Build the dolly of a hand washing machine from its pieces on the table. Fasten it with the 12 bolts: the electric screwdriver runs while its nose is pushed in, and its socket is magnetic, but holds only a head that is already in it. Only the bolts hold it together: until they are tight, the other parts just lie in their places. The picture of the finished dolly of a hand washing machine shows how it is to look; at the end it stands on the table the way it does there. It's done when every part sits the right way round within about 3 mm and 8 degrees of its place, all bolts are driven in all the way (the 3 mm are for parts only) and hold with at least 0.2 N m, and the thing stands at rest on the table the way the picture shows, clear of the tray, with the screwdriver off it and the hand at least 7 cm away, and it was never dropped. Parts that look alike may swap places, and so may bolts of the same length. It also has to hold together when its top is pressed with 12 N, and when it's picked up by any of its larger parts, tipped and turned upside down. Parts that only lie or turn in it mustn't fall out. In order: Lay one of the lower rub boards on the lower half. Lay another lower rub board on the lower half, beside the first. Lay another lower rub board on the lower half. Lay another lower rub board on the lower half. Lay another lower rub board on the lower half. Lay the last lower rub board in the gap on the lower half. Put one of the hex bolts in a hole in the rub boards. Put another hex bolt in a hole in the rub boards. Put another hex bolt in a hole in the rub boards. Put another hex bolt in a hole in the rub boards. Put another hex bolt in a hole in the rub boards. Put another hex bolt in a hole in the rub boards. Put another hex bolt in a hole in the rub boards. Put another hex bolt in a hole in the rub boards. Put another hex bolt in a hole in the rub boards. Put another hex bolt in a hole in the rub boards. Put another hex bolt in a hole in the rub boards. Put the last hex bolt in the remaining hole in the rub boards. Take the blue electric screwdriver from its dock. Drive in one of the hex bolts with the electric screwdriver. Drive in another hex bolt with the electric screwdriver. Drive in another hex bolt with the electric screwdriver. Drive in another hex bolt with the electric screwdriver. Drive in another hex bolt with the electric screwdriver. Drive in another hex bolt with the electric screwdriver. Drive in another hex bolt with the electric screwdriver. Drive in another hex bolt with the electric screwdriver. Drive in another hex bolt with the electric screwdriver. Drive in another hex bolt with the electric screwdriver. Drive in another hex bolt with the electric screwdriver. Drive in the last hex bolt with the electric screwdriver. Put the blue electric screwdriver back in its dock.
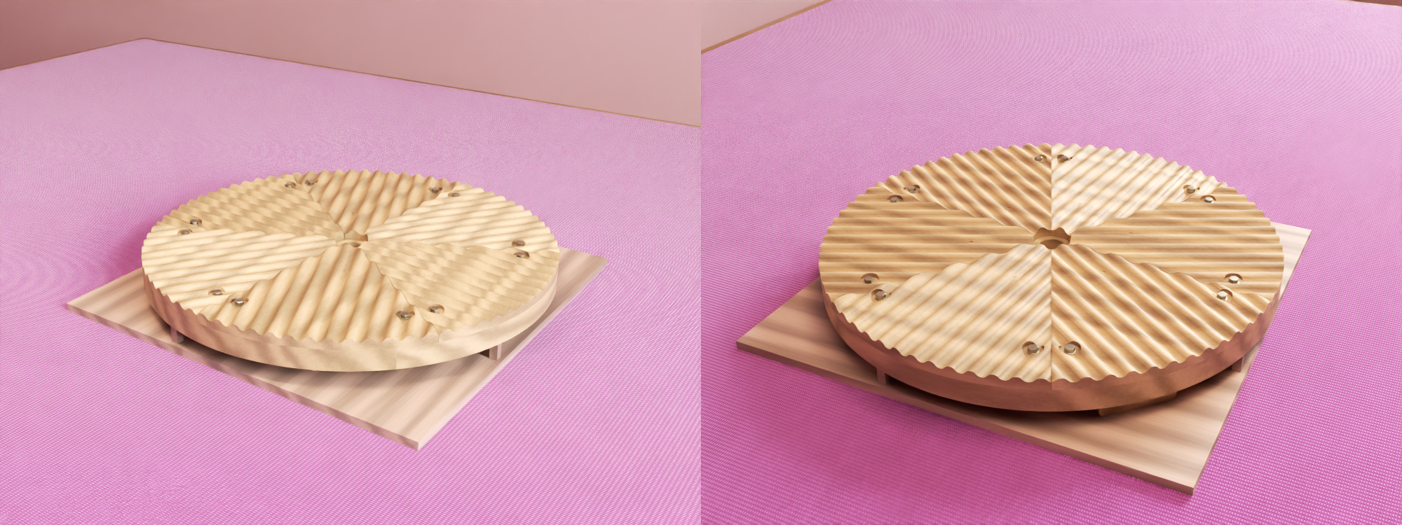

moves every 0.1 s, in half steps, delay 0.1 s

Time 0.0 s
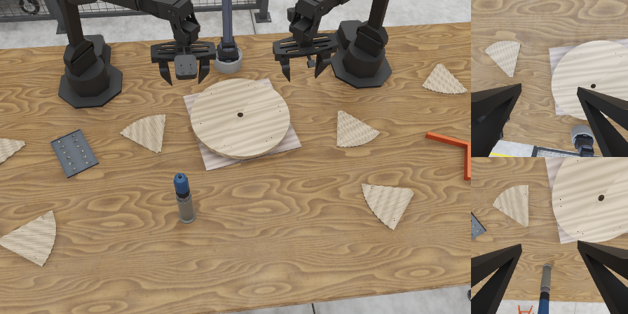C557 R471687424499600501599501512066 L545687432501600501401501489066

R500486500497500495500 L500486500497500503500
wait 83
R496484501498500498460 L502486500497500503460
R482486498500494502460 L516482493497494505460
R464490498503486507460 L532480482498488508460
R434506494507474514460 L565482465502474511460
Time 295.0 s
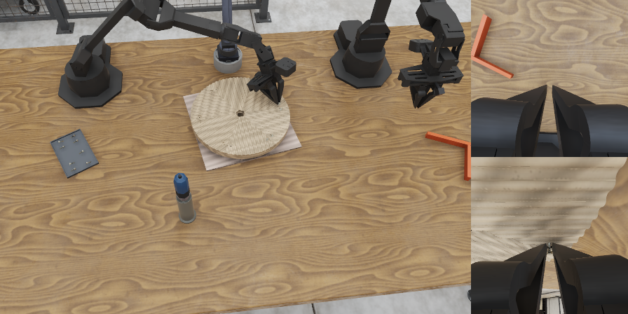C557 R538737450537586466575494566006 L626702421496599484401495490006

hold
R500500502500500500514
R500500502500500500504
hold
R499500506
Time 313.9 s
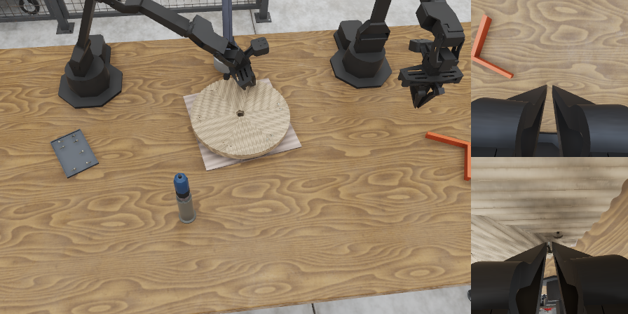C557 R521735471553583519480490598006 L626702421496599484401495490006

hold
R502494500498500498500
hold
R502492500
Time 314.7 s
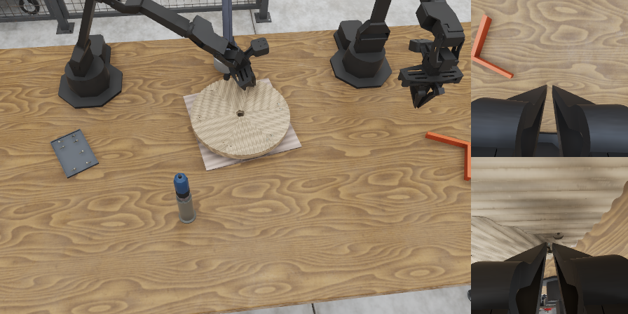C557 R521736471553583519480490598006 L626702421496599484401495490006

hold
hold
hold
hold
hold
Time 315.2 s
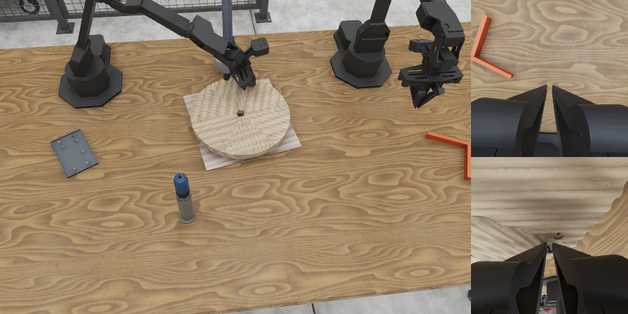C557 R521736471553583519480490598006 L626702421496599484401495490006

hold
hold
R502492500498500498514
R502492500498500498504
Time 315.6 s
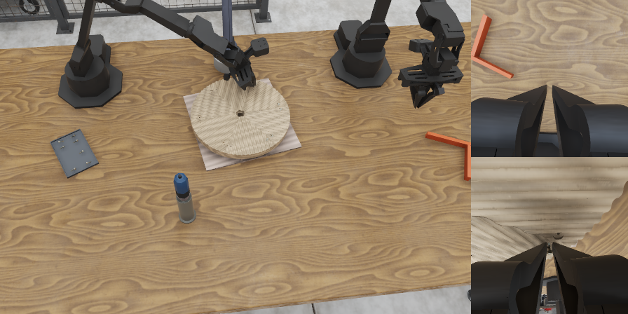C557 R521736471553583519480490598006 L626702421496599484401495490006

hold
hold
hold
R501480496499500496500
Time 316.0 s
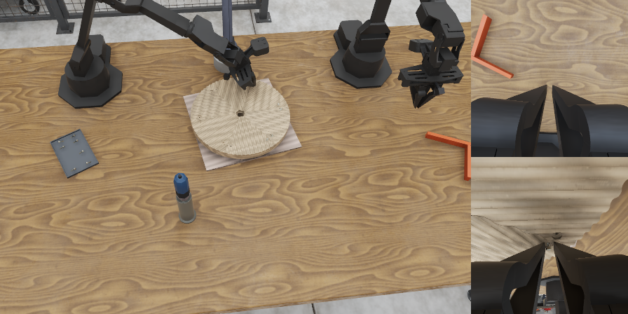C557 R521736472553583519480490598010 L626702421496599484401495490006

R501464496
R498448491499500494500
R491432484497500493500
R477418464493502496500
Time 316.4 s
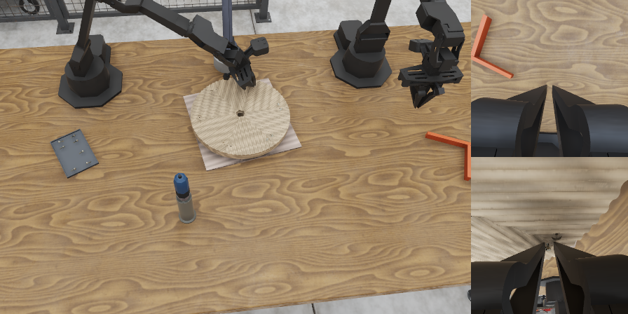C557 R521736472552583519480490597010 L626702421496599484401495490006

R452416445488500499500
R427428421480500506500
R408442403475498511500
R393456396474498515500
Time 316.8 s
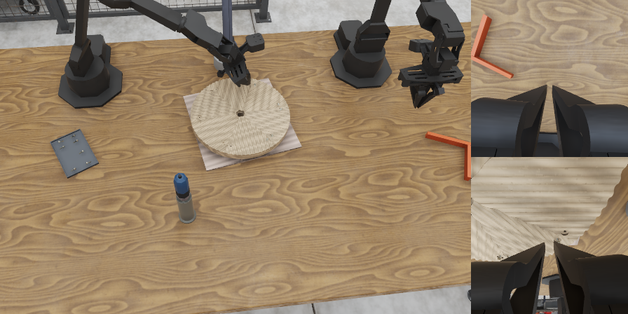C557 R513728463549586514480496598010 L626702421496599484401495490006

R383466397474496517500
R375472404473496519500
R372476411475496521500
R370480417475496523500
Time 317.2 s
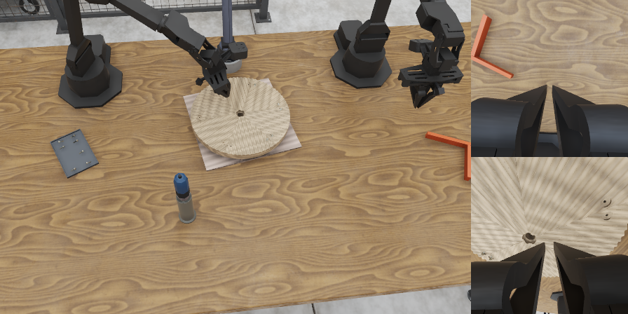C557 R494726447537593503478506597010 L626702421496599484401495490006

R368486421477496524500
R364492426479496524500
R361496432480496526500
R358496439482496527500
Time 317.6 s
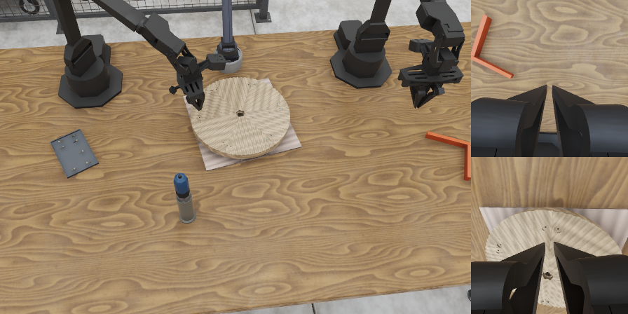C557 R473727435523597493474513596010 L626702421496599484401495490006

R355496449482494529500
R352498456484494529500
R351500462483494531500
R350504466485494532500
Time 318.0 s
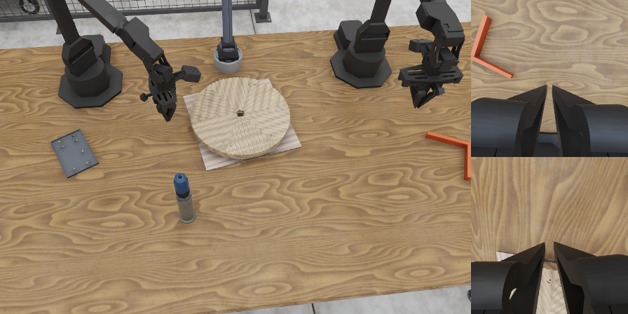C557 R450729426506599485468516593010 L626702421496599484401495490006

R349506470487494534500
R346510475489494534500
R342516483491494535500
R340520491493494535500
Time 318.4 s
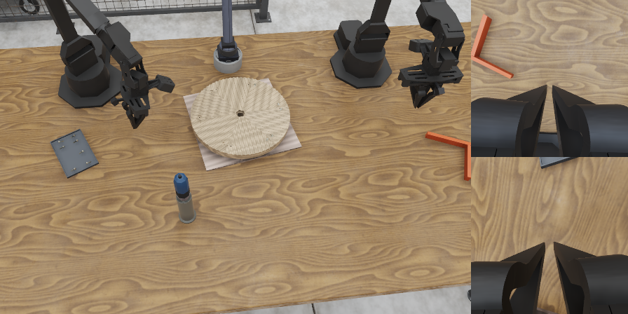C557 R426732422487597479462514591010 L626702421496599484401495490006

R343526499494494538500
R353534508496494536500
R364540514498496536500
R390538516500496531500
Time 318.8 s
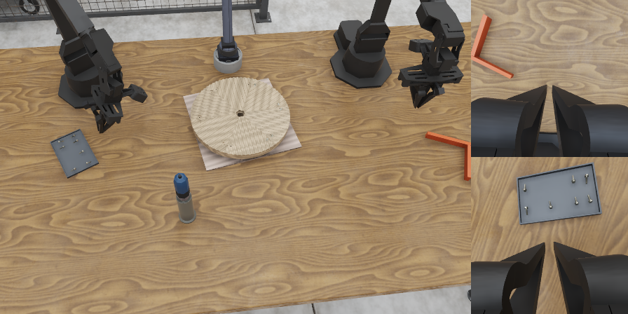C557 R403737422470593478458508590010 L626702421496599484401495490006

R419530514499496522500
R451520508499496514500
hold
R490504500
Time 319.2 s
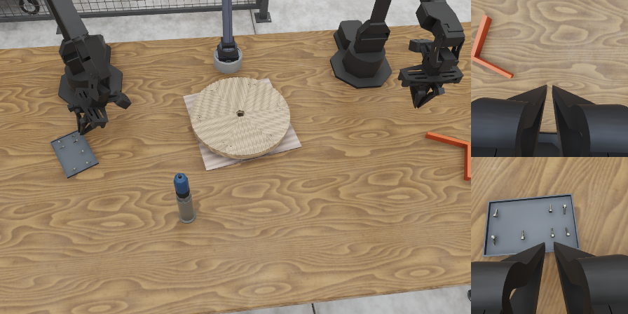C557 R388742425457588478456501590010 L626702421496599484401495490006

hold
hold
R498500500500500500500
hold
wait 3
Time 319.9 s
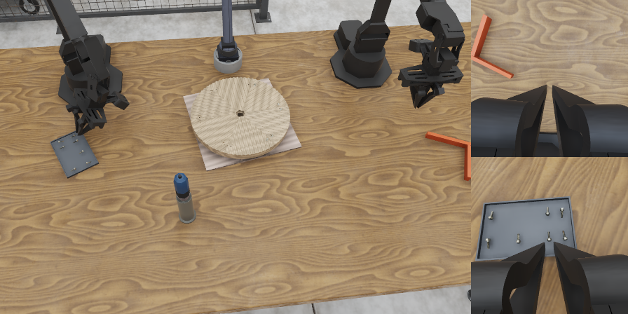C557 R387743425456587477455501589010 L626702421496599484401495490006

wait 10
R498500498
R495502495500496502500
R490506492499492504500
R483512486499490504500
R477518485500490502500
R479518485
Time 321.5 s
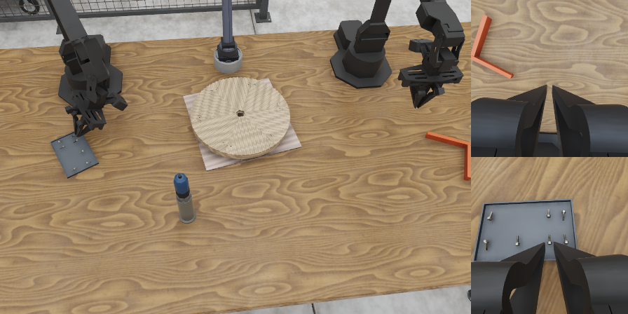C557 R385744423456586475452500588010 L626702421496599484401495490006

R484516488
R491514492
R495512495
R498510498
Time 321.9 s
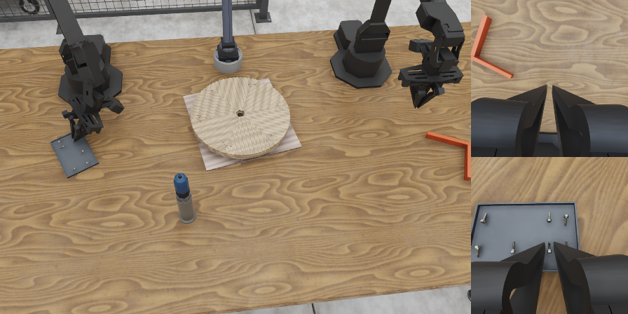C557 R383747422456586475450500587010 L626702421496599484401495490006

R500508500
hold
hold
R500500498
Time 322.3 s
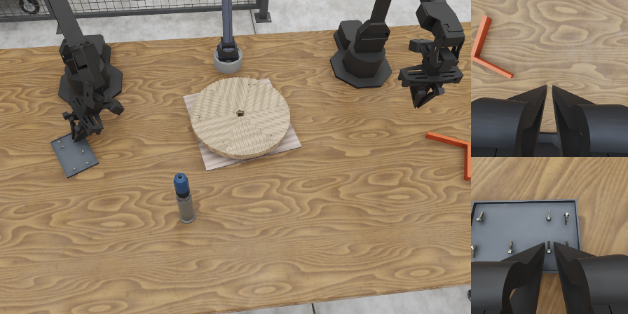C557 R383748422456586475451500587010 L626702421496599484401495490006

R500498498
hold
R500498498500498502490
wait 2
R500498498
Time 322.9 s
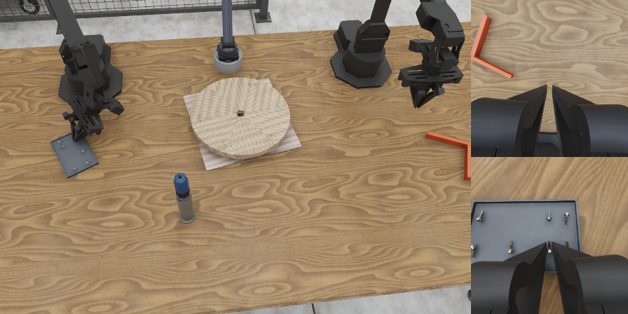C557 R383748422456586475450500587006 L626702421496599484401495490006

hold
R500498498498500500500
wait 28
R503490495
R508478490497500497500
R522460482493504492500
R545442471489510483500
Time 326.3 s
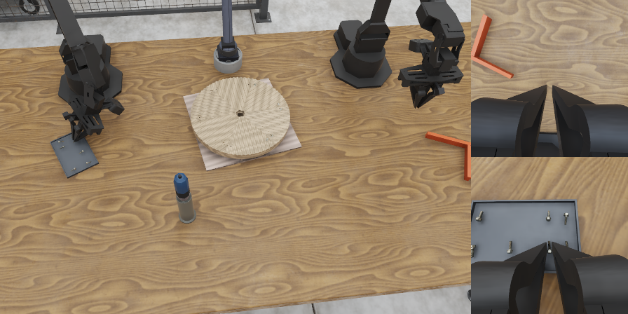C557 R383748422456586475450499587006 L626702421496599484401495490006

R573436462485516472500
R603438456485524464500
R627442451485528456500
R643448451486532452500
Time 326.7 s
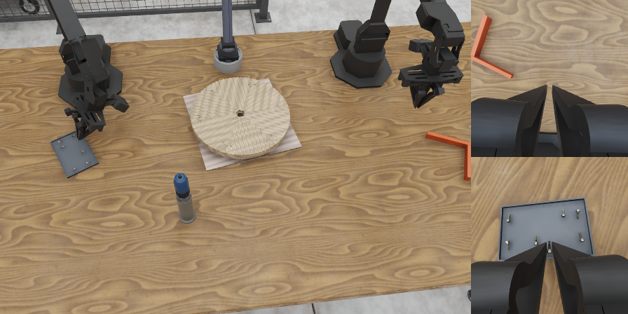C557 R394739418465590474459510591006 L626702421496599484401495490006

R651454452488532450500
R657458456490532449500
R662460461492530449500
R665462463493530447500
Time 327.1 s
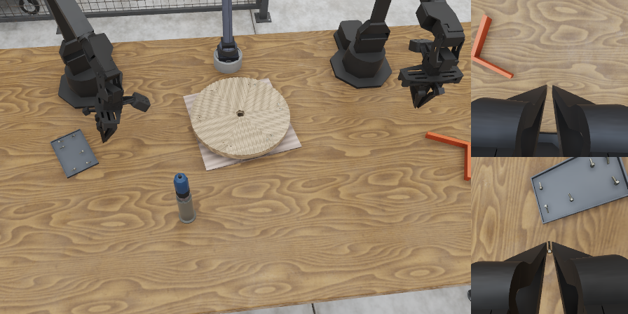C557 R417733411485595473481524595006 L626702421496599484401495490006

R668464468495530448500
R667468472499530449500
R666472478502530451500
R667474484504528452500
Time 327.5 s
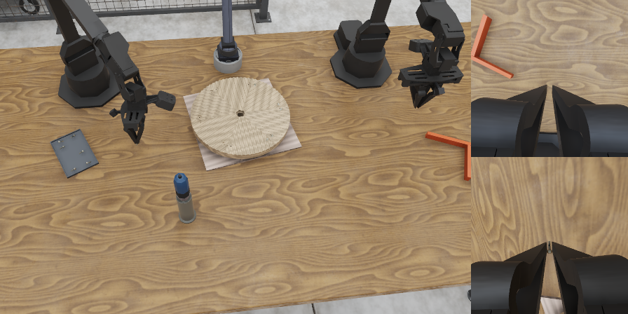C557 R439729407504596473502527596006 L626702421496599484401495490006

R667474493506528450500
R666476498508528451500
R665478502510528451500
R664484506512526452500
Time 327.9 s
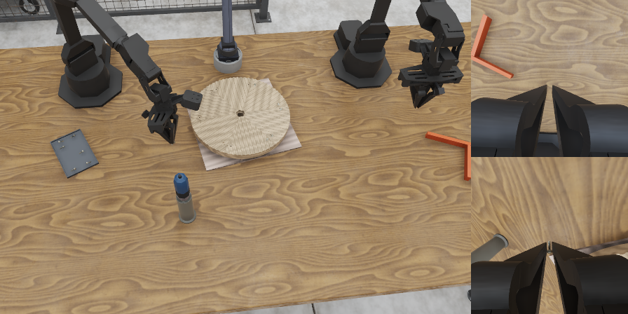C557 R467727407526593475527517595006 L626702421496599484401495490006

R661490512514524454500
R656496515516524454500
R636498515515520460500
R608498511513516468500
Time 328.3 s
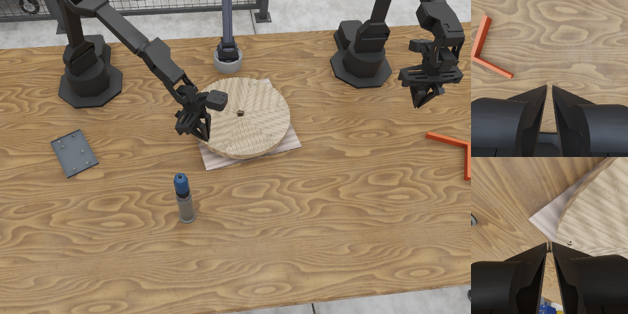C557 R491728409543588479543501590006 L626702421496599484401495490006

R574496506507510477500
hold
R524486495500504492500
hold
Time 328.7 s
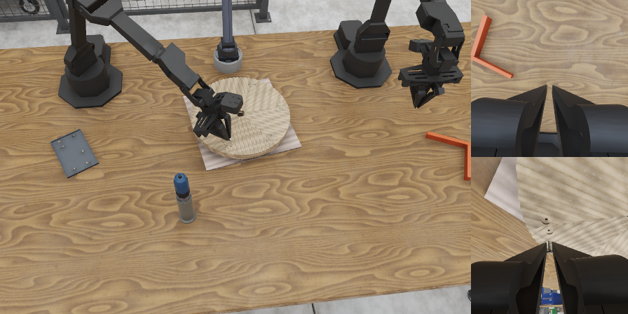C557 R501730411550584481547492588006 L626702421496599484401495490006

hold
R509482496
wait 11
R507486497
R504494499
R500504500496498499500
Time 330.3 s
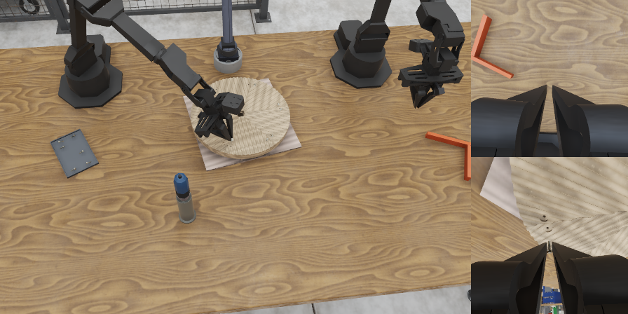C557 R502730411551584481548491587006 L626702421496599484401495490006

R498514500
R498518500496496501500
R500516500
R502510498
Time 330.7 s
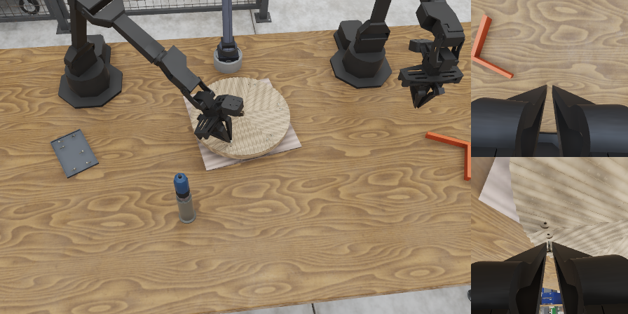C557 R501734411550584480547493588006 L626702421496599484401495490006

R502506498
R504502499
R504500499
hold
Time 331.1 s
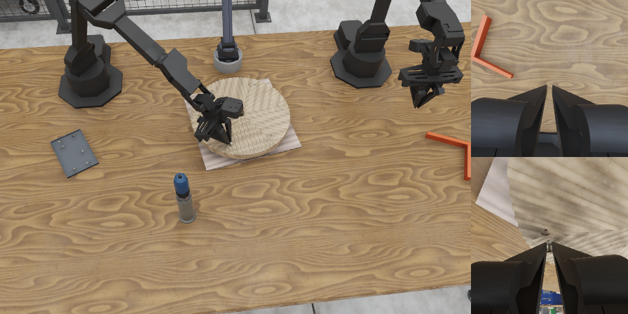C557 R501736411550584480546493588006 L626702421496599484401495490006

R507494495
R509490496
R509490494
R511490494
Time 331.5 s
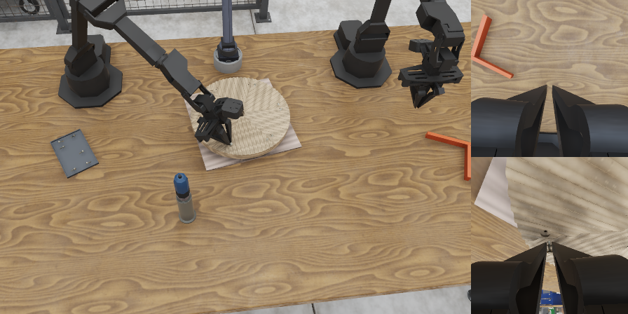C557 R501736411550584480546493588006 L626702421496599484401495490006

hold
R507492497500500498500
R504494499
R502494500
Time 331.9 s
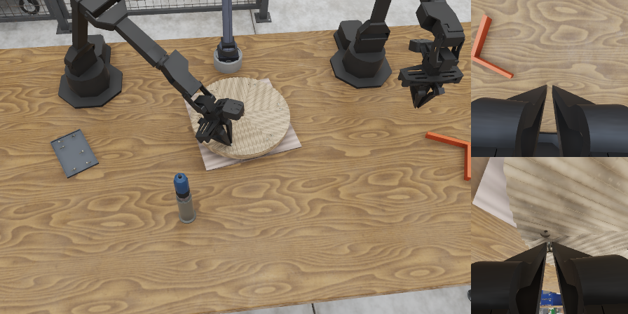C557 R501736410550584480547493588006 L626702421496599484401495490006

hold
R500496500498500500500
hold
hold
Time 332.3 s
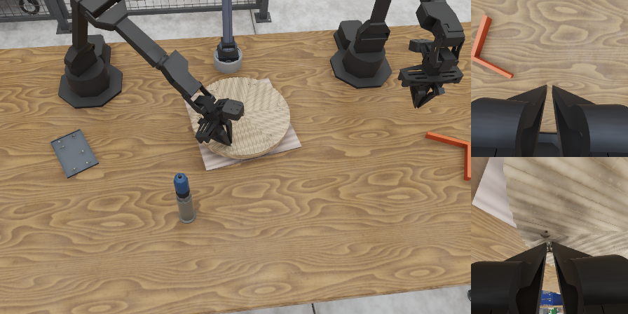C557 R501737410550584481547493588006 L626702421496599484401495490006

hold
hold
hold
hold
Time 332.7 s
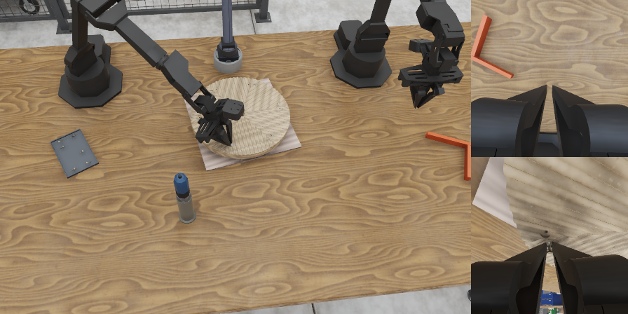C557 R501737410550584480547493588006 L626702421496599484401495490006

hold
hold
hold
hold
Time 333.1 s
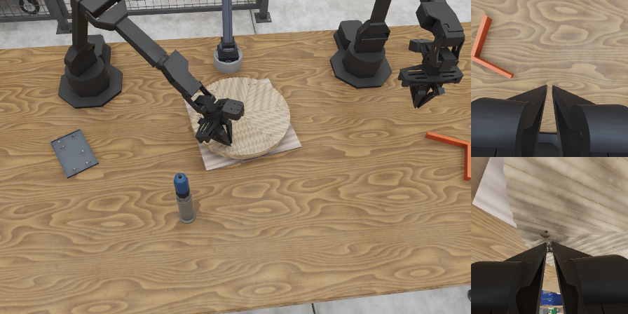C557 R501737410550584480547493588006 L626702421496599484401495490006

hold
hold
R500494502500500498515
R500494502500500498504
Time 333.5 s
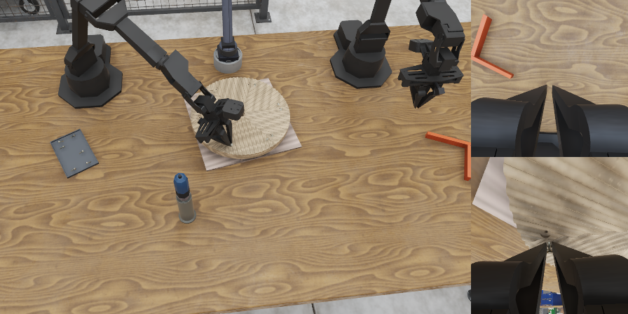C557 R501737410550584480547493588008 L626702421496599484401495490006

hold
hold
R502486500498500498500
R502470500497500497500
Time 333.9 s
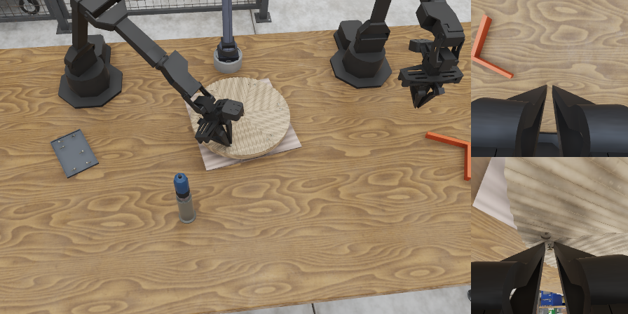C557 R501737410550584481547493588010 L626702421496599484401495490006

R498452500495498497500
R492436498
R477420495490494500500
R450414487484488507500
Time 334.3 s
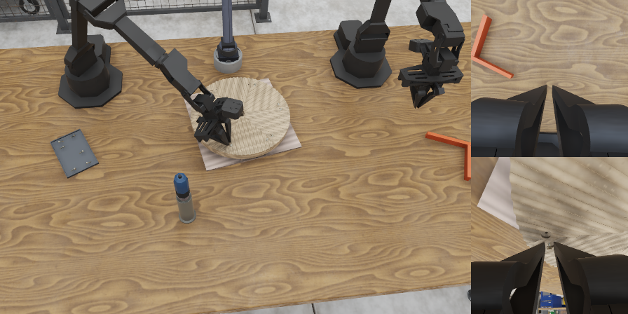C557 R500735411549585481546493588010 L626702421496599484401495490006

R416422482480482518500
R385438476478476528500
R365452473476474536500
R354464475477470540500
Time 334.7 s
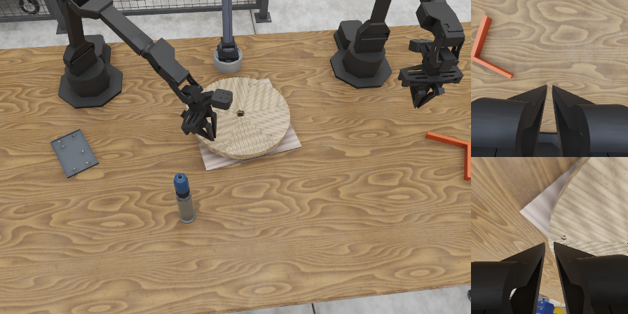C557 R484727408538590478534509594010 L626702421496599484401495490006

R351472481479468543500
R348478486481468543500
R345484490483468543500
R341488497484468546500
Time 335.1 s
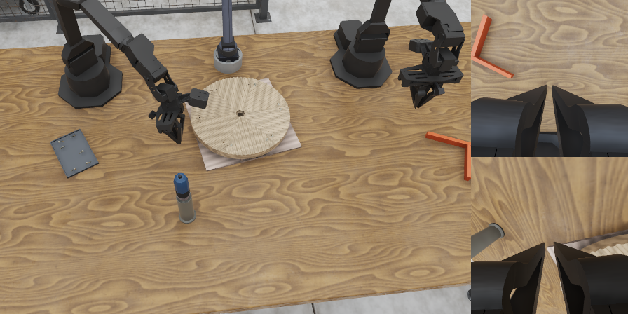C557 R463727406521594475515522596010 L626702421496599484401495490006

R340494501488466547500
R343502508492466547500
R345508510494466548500
R348516515496466548500
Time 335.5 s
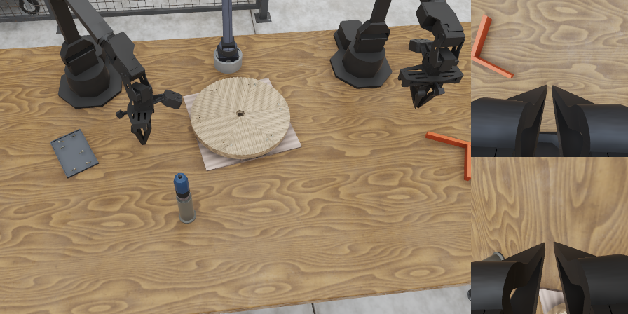C557 R438729406500596473488527595010 L626702421496599484401495490006

R351520519498466549500
R352526522502464549500
R356532525504464550500
R361542528508466549500
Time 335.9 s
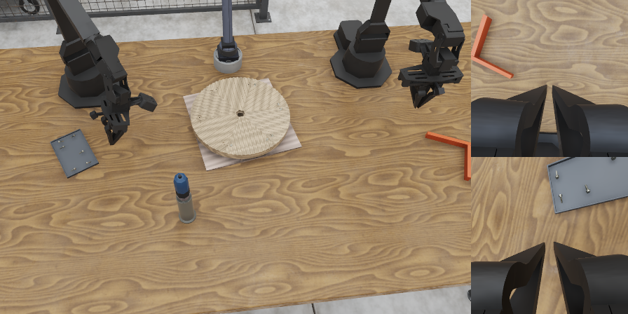C557 R411735410476593472459517590010 L626702421496599484401495490006

R382544526509472543500
R411538522507478532500
R442528514504484521500
R470516508501490513500
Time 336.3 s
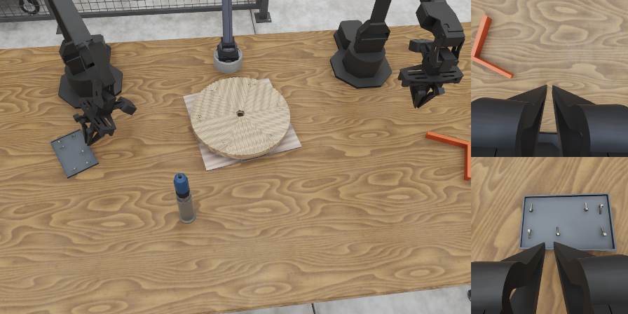C557 R395741414462588472447504585010 L626702421496599484401495490006

hold
hold
R498500498
hold
hold
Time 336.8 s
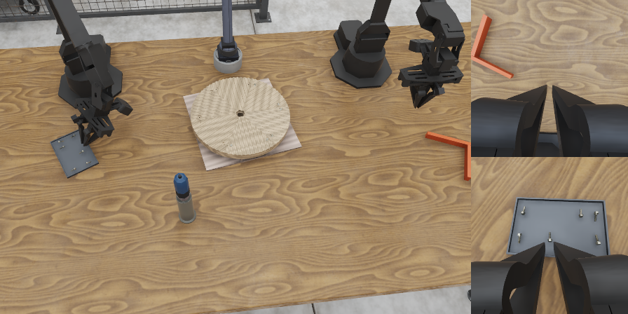C557 R393743415460587472444501583010 L626702421496599484401495490006

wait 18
R499500496
R495504493500498502500
R490508490499498504500
R483514484
R481516484
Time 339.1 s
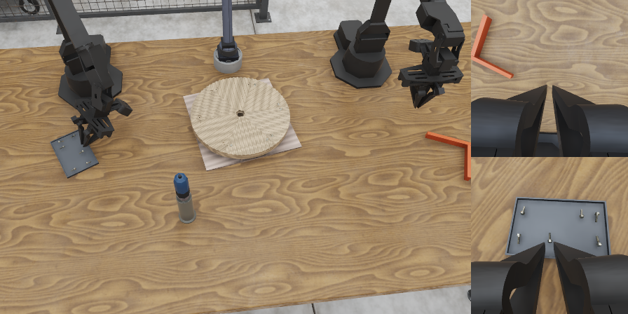C557 R392744414459587472443500582010 L626702421496599484401495490006

R483516486
R488514489
R493514494
R497512497
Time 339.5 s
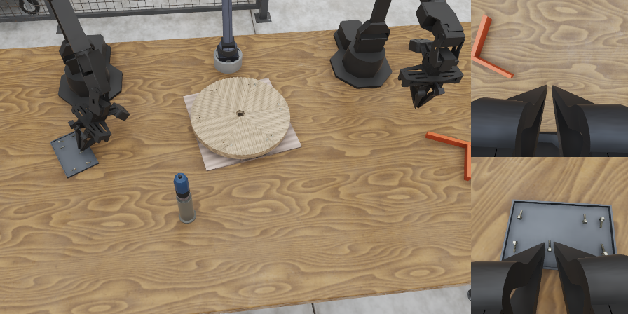C557 R390746412458586471444500583010 L626702421496599484401495490006

R498510500
hold
R498502498
hold
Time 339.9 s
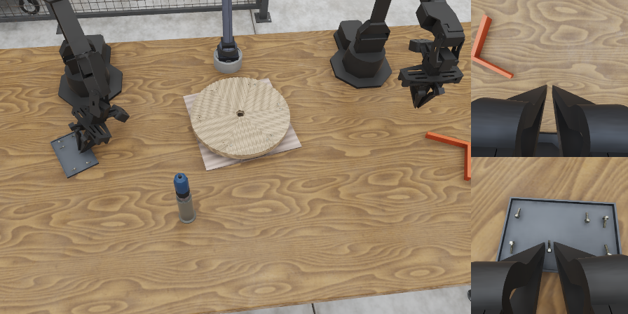C557 R389748412458586471443500582010 L626702421496599484401495490006

R498498498
hold
hold
R498498498498500500490
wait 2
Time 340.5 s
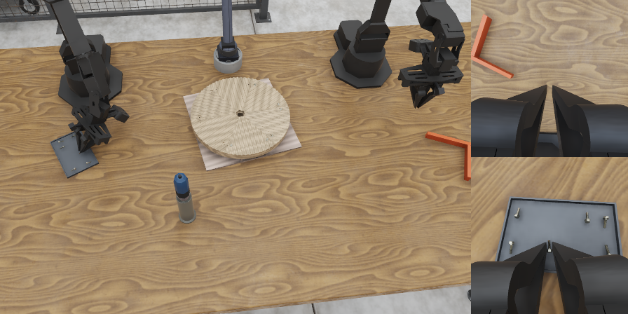C557 R389748412458586471443500582006 L626702421496599484401495490006

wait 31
R503490497
R508478491497500497500
R521462488495500493500
R545444483493502486500
